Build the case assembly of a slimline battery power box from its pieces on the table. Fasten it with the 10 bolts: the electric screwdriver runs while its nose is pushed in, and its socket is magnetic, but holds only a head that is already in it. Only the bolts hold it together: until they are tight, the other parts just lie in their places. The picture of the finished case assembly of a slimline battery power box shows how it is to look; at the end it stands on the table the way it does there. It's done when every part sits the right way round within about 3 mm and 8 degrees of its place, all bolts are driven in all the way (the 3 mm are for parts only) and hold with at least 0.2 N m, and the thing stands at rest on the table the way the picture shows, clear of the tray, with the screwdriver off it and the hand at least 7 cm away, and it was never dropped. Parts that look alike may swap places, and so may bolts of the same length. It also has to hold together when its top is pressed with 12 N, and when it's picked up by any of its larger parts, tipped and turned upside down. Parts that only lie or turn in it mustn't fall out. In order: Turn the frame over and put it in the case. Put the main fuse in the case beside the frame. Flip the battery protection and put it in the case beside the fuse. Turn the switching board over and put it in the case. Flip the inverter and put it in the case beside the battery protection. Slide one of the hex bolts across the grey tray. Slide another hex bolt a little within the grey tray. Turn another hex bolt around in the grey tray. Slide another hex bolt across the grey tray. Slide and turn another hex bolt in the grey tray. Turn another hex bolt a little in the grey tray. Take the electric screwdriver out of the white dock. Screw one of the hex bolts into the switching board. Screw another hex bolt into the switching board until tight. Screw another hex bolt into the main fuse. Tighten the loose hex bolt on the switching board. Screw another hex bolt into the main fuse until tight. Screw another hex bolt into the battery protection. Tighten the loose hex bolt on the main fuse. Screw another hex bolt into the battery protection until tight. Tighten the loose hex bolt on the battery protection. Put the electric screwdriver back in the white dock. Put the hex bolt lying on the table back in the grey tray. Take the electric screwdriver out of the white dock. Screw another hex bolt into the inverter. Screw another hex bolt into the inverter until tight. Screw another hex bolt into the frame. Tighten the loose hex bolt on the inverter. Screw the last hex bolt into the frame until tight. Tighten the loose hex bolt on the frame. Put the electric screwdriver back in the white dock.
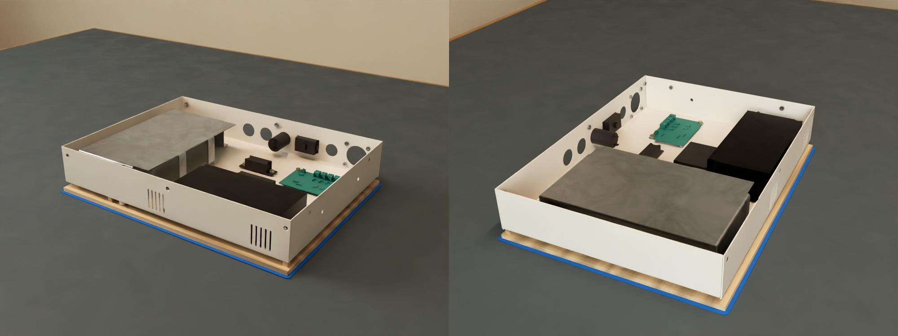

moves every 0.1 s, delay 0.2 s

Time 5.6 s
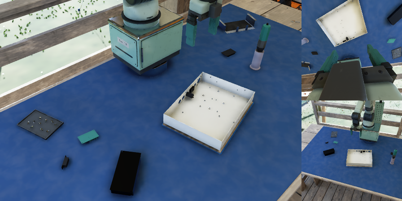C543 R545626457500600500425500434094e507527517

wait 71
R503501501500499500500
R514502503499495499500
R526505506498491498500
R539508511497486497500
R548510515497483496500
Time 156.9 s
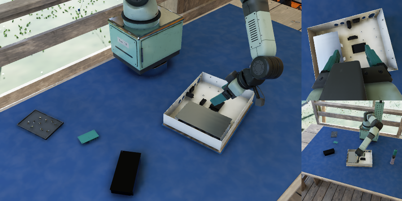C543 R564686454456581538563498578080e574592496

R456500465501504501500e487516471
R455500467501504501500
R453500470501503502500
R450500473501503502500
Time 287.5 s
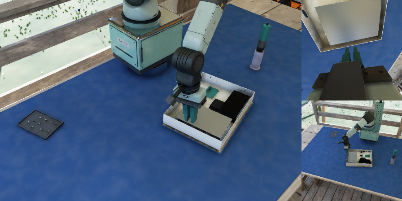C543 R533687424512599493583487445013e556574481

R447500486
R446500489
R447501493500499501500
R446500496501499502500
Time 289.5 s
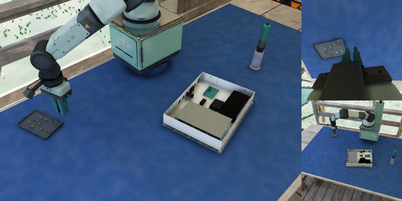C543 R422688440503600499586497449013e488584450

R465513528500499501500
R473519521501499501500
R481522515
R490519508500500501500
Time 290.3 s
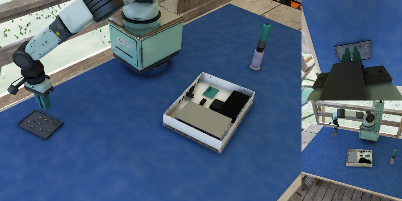C543 R405698454500600500587499451013e470591451

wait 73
R498500499501501500503
R496500496503503498500
R493501492506506496500
R489501489509509494497
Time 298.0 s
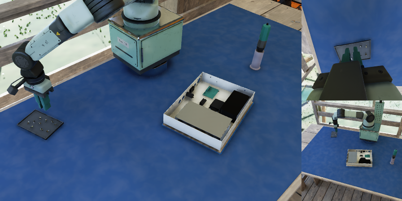C543 R404698453501600501586500449015e470593451

R488502487510511493500
R488502485510512493500
R489502484510512492500
R490502485510512491500
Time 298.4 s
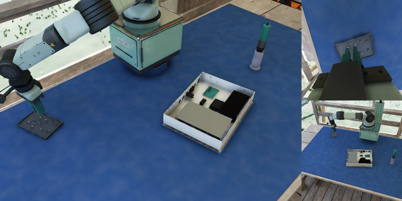C543 R399698448512598514577500437012e464603451

R491504489509511491500
R493507492507510492500
R496510494505508494500
R499512496504506495500
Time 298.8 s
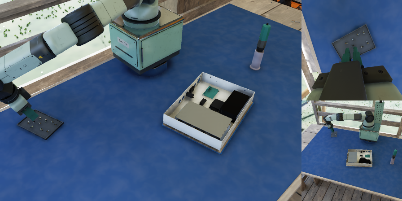C543 R395700443527593524566500425012e450615456

R500510498502504497500
R500506500
hold
hold
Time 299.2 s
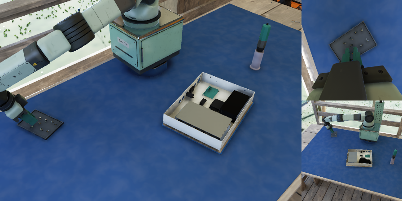C543 R395704442533591526561500421012e444621460

hold
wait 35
R500503499
R500508499
R500510499
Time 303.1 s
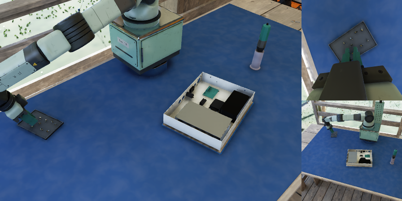C543 R395704442533591526561500421012e444622460

R500509500
R500506500
R499504500
R499502500
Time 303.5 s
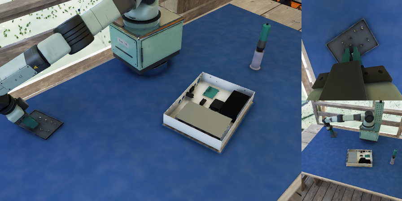C543 R395708441533591526561500421012e443624460

hold
R500501500500500500497
hold
hold
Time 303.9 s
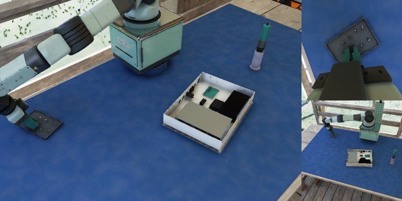C543 R395709441533591526561500421012e443625461

R500499500500500500497
hold
R500500500
hold
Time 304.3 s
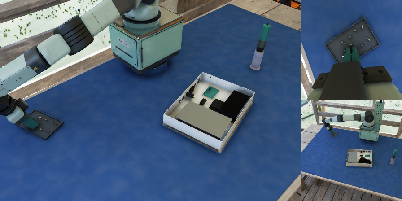C543 R395709441533591526561500421006e443625461

R500499500
R500498500
R500498500
hold
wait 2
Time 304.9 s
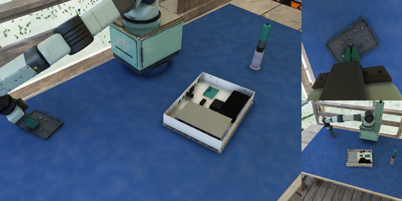C543 R395708441533591526561500421006e443625461

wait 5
R500500501500495500500
R499500502500488500500
R499500502500483500500
R499500501500481500500
R499500501500481500500
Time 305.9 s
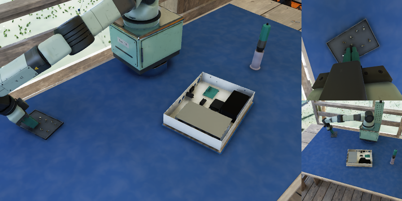C543 R395708442530591529570500428006e445625459

R498500501500482500500
R499500500501486500500
R499502500
R500503500
